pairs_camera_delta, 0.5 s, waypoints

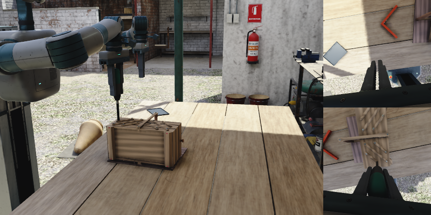R -181 -63 1329, 2 96 27, -55 24 -80, 32. L -103 -168 1701, 1 96 27, -24 26 -93, 7. Base. Camera 1329, -2 -96 -26

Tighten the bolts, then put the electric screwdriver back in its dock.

R: position x=+0 y=+7 z=+2 rotation rx=+0.0 ry=-0.1 rz=+0.1 grip=-10 | L: position x=+0 y=+0 z=+0 grip=+1 | base forward=+0 left=+0 turn_left=+0.0
